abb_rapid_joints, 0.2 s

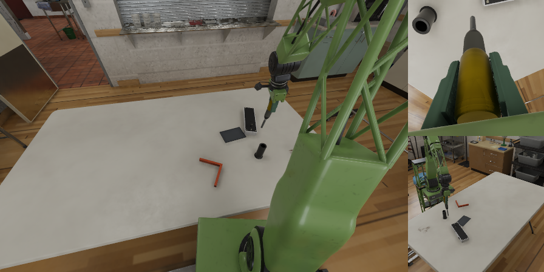R joints 8 18 125 -17 30 -84, 649 -121 266, 11 -16 -98, 99 0 11, 34. Torso joints 587. Base. Head 2 48. Camera 19 197 747, 67 2 -74, 3 -100 0
MoveAbsJ [8.2,18.3,125.3,-16.8,30.5,-84.0], vmax, fine, tool0;
g_MoveTo 34.2;
Set_torso [586.9];
Set_base [0.0,0.0,0.0];
Set_head [1.9,47.9];

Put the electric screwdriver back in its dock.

MoveAbsJ [8.8,15.3,128.9,-15.5,32.6,-87.0], vmax, fine, tool0;
g_MoveTo 24.8;
